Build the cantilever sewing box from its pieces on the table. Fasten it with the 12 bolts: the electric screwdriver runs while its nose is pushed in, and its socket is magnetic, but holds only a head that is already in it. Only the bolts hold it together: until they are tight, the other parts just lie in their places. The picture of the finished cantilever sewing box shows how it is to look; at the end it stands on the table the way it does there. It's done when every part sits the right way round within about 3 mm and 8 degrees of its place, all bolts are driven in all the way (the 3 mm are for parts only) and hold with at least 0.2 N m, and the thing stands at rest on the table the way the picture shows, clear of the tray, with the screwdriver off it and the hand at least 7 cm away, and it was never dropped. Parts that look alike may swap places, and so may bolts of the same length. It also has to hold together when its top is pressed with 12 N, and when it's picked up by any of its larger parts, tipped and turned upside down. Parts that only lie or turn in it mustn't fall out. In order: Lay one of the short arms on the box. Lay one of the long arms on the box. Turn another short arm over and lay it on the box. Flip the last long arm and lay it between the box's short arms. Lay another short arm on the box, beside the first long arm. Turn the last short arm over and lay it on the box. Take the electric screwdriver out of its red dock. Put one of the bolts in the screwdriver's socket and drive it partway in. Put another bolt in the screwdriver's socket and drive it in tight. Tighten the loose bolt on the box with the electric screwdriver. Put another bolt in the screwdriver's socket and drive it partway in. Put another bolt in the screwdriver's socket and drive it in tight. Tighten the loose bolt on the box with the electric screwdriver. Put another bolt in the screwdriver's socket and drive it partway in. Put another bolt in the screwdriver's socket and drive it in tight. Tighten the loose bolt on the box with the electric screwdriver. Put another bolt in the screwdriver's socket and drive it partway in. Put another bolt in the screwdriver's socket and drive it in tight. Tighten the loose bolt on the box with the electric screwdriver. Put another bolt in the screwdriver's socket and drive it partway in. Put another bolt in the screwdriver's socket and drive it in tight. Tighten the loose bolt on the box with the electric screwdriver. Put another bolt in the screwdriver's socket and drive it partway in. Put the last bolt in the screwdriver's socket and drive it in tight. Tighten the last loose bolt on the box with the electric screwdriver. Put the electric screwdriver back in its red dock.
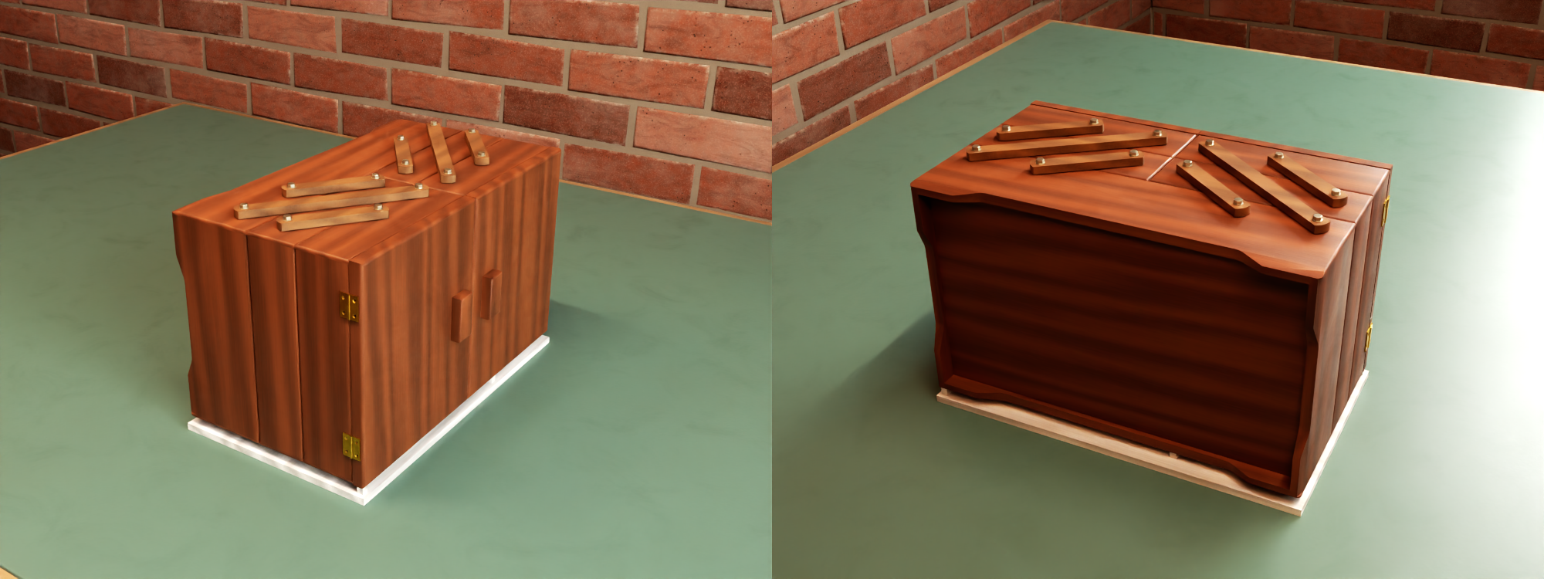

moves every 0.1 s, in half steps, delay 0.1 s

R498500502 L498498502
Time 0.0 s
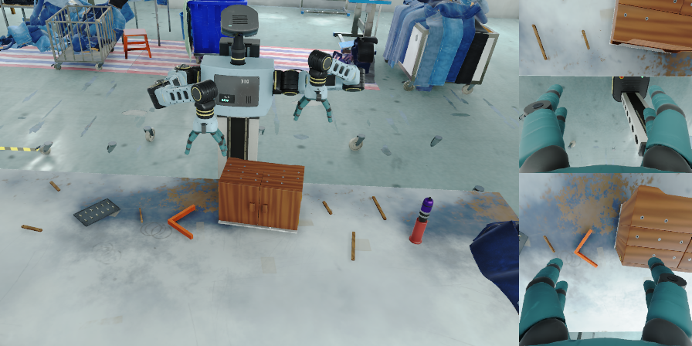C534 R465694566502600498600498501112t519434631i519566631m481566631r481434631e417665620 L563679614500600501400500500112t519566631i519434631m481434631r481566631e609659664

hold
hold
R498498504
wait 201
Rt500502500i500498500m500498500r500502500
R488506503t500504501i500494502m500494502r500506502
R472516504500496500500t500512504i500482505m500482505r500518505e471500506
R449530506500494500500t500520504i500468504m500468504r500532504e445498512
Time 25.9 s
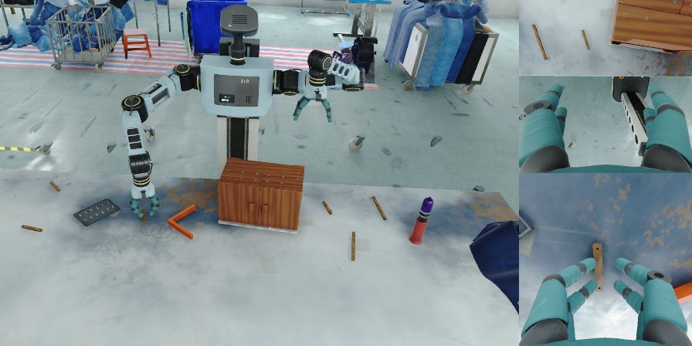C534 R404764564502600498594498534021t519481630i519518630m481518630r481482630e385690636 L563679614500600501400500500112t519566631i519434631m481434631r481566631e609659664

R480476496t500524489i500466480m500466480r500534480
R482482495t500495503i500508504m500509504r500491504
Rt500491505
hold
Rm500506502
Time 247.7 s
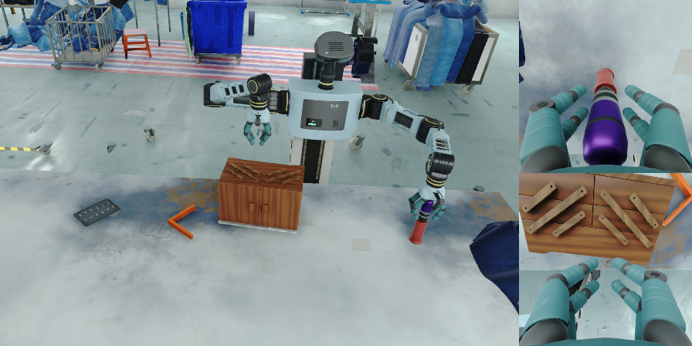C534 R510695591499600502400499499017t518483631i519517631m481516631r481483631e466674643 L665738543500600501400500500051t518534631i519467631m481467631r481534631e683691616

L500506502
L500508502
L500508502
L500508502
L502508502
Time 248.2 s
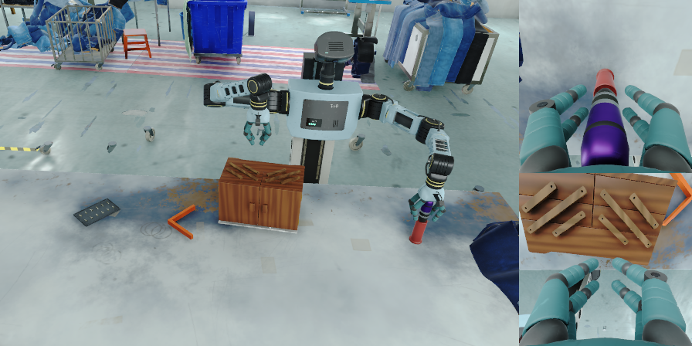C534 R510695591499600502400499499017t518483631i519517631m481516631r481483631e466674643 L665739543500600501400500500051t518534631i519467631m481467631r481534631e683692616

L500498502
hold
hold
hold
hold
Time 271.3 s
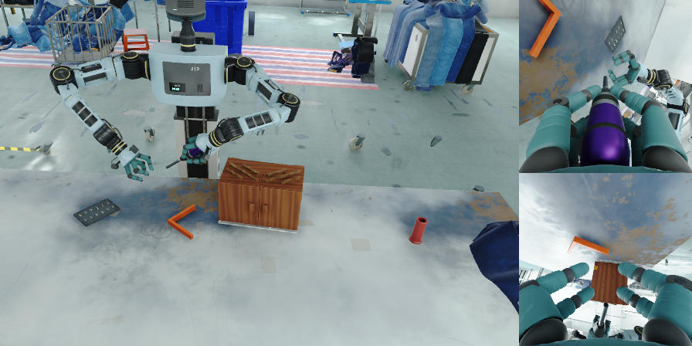C534 R402738584571569483503521598024t518477616i519517614m481517614r481483613e315666645 L447703580427565521432427490010t519513630i519487630m481491629r481507630e539672625

R417532481440422547500t500494497i500513499m500513499r500487499 L547394512491500467500i504540468m505530479r505469479
R415534481442416550500t500496499i500511502m500511502r500489502 L557396513491500467500i504540468m505530479r505470479
R413532481444410548500t500490502i500517505m500516505r500484505 L565402515491502465500i504540468m505530479r505470478
R415532481448408548500t500498500i500506501m500506501r500494501 L573408518491502465500i504540468m505530479r505470478
R415530479452406546500e505496488 L581418520491500463500i504540468m505530479r505470479
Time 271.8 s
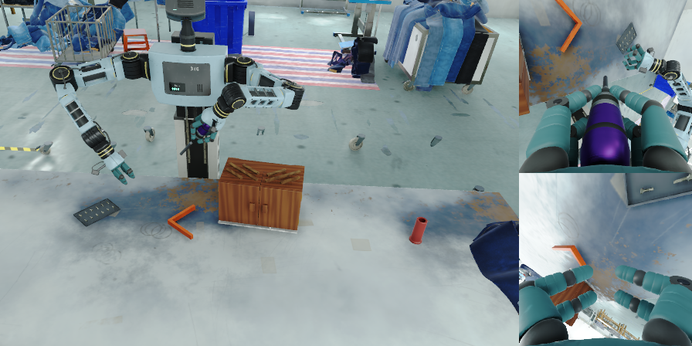C534 R384745580554583487441548564029t518477609i519522609m481521609r481479609e315667646 L459683582444582515417444495010t519513630i519487630m481491629r481507630e542659625

R415530479456404547500i500499500m500499500r500501500 L588426523491500463500i504540468m505530479r505470479
R414530477460400545500t500504498i500494497m500493497r500506497 L594432524491500463500i504540467m505530479r505470478e516452521
R413532479464398545500t500507495i500488494m500488493r500512494 L600438526493502463500i504540467m505530479r505470478
R411532479468396544500t500512492i500483489m500483488r500517489 L602442526493502463500i504540468m505530480r505470479
R411532481473394542500t500511493i500485490m500485490r500515490 L602446526493500463500i504540468m505530480r505470479e518460529
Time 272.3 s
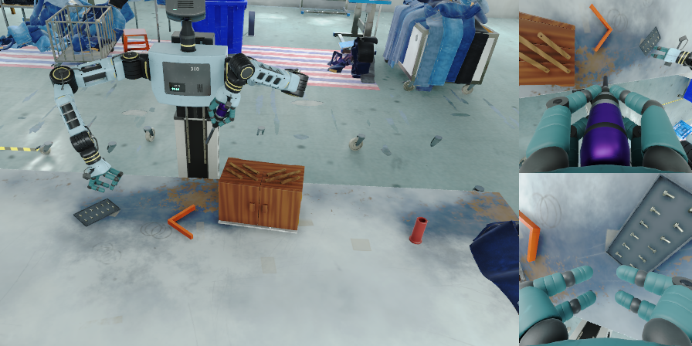C534 R366752575532594491405531492018t518481607i519515605m481515605r481485605e316666643 L478669586467594509406467498010t519513630i519487630m481492629r481507630e546650630

R415530481479396538500t500511493i500488493m500488493r500512493 L600448526491500465500i504540468m505529480r505470479e519454536
R421530482483402537500t500509495i500492498m500492498r500508498 L596450526491500465500i504540468m505529480r505470479e519452542
R433532485489414531500t500506498i500497503m500497502r500504502 L590454523492500469500i504540468m505529480r505470479e517452541
R447536490492430525500t500496504i500510509m500508508r500493508 L583458521494500471500t497475486i504540468m505529480r505470479e513450543
R464538493495450518500i500510509 L567464515496500478500i504540468m505529480r505470479e509450541
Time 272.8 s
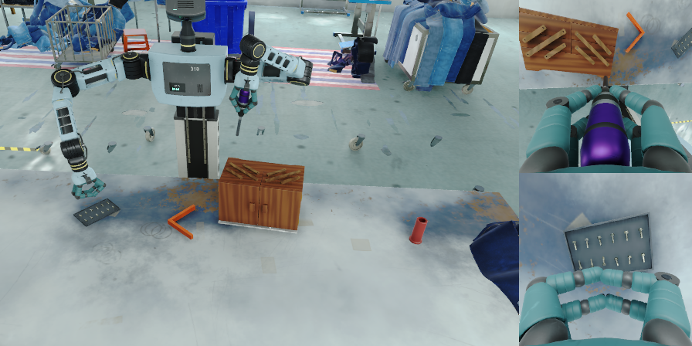C534 R349760571512599493430504428000t518491605i519503601m481506604r481494604e319668639 L499659590490599503401490499010t519513630i519487630m481492629r481507630e550640639

R480538496497470512500 L549472512495500482500i504540468m505529480r505470479e505458533
R492526499m500503502 L527482508i504540468m505529480r505470479
R498514502500494504500i500502501r500498501 Li504540468m505529480r505470479
L504496504i504540468m505529480r505470479
Li504540468m505529480r505470479
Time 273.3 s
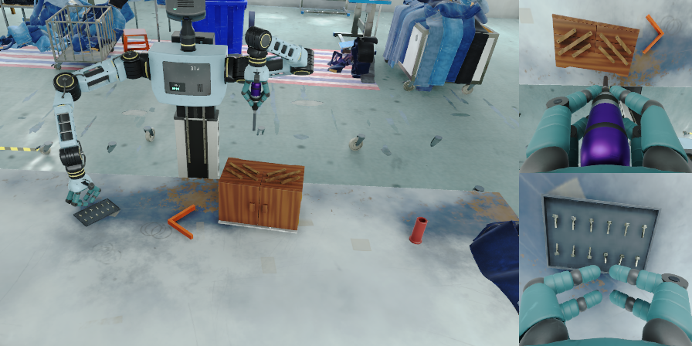C534 R345766571507600494445499417009t518487609i519512609m481513609r481487609e321670637 L507656592500600501400500499010t518513630i519487630m481492629r481507630e551635643

Li504540468m505529480r505470479
Li504540468m505529480r505470479
Li504540468m505529480r505470479
Li504540468m505529480r505470479
Li504540468m505529480r505470479
Li504540468m505529480r505470479
Li504540468m505529480r505470479
Rt500501500 Li504540468m505529480r505470479
R500502502 Li504540468m505529480r505470479
R502506500i500499500m500499500r500501500 Li504540468m505529480r505470479
R502510500 Li504540468m505529480r505470479
R502512500498502500500 Li504540468m505529480r505470479
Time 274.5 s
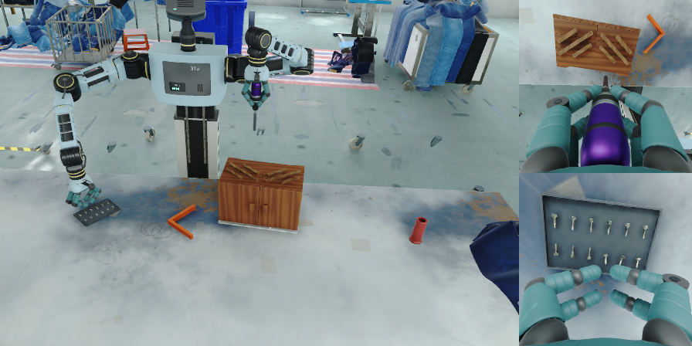C534 R345766570507600494445498416009t518488609i519513609m481513609r481487609e321670636 L507656592500600501400500499010t518513630i519487630m481492629r481507630e551635643

R502514500 Li504540468m505529480r505470479
R502514502 Li504540468m505529480r505470479
R502514502 Li504540468m505529480r505470479
R502514502 Li504540468m505529480r505470479
R502512502 Li504540468m505529480r505470479
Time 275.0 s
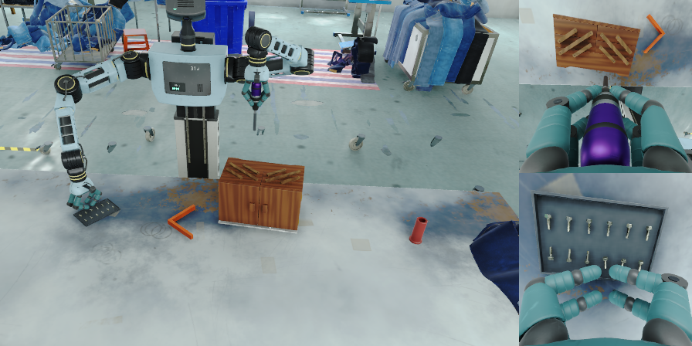C534 R345770570507600493444498417008t518488609i519512609m481512609r481488609e322672635 L507656592500600501400500499010t518513630i519487630m481492629r481507630e551635643

R500510502 Li504540468m505529480r505470479
R500506502 Lt498474485i504540467m505529480r505470479
R500506502 Li504540467m505529480r505470479
R500504502 Li504540467m505529480r505470479
R500506502 Li504540467m505529480r505470479
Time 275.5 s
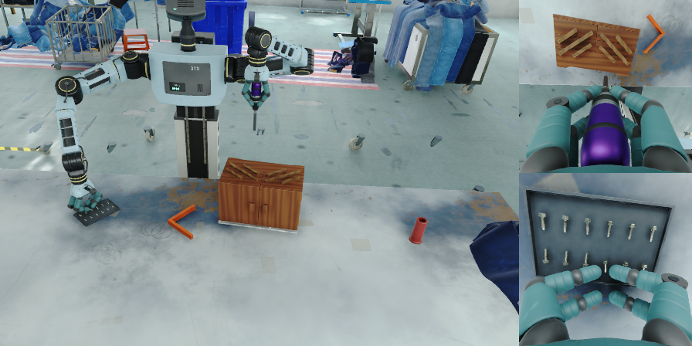C534 R346772570507600493444498417008t518488609i519512609m481512609r481488609e323673635 L507656592500600501400500499010t518513630i519487630m481492629r481507630e551635643

R500506502 Li504540467m505529480r505470479
R500498502 Li504540467m505529480r505470479
Rr500499501 Li504540467m505529480r505470479
Rm500501501 Li504540467m505529480r505470479
Li504540467m505529480r505470479
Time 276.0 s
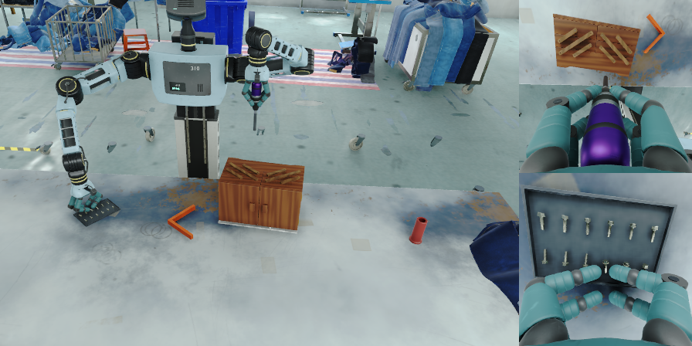C534 R346772570506600493444498417008t518488609i519512609m481512609r481488609e323673635 L507656592500600501400500499010t518513630i519487630m481492629r481507630e551635643

Li504540467m505529480r505470479
Li504540467m505529480r505470479
Li504540467m505529480r505470479
Li504540467m505529480r505470479
R500504502 Li504540467m505529480r505470479
R500510502t500502500i500498500m500498500r500502500 Li504540467m505529480r505470479
R500512502t500505500i500495500m500495500r500505500 Li504540467m505529480r505470479
Li504540467m505529480r505470479
